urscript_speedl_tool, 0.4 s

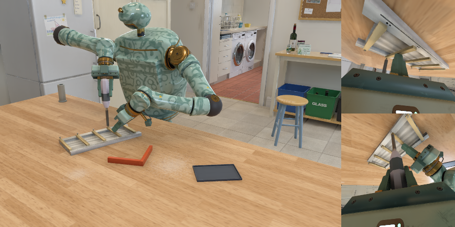R -274 346 1217, 4 85 -52, 100 0 7, 33. L -233 488 1176, -62 74 25, -38 0 -93, 0. Base. Camera 1286, 0 33 94, 100 -1 0

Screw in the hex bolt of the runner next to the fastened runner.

speedl(in_tool([0.002, -0.003, 0.000, 0.00, 0.00, 0.00]), a=5) # right
rq_move(201) # right
speedl(in_tool([0.000, 0.000, 0.000, 0.00, 0.00, 0.00]), a=5) # left
rq_move(255) # left
set_base([0.000, 0.000, 0.000])
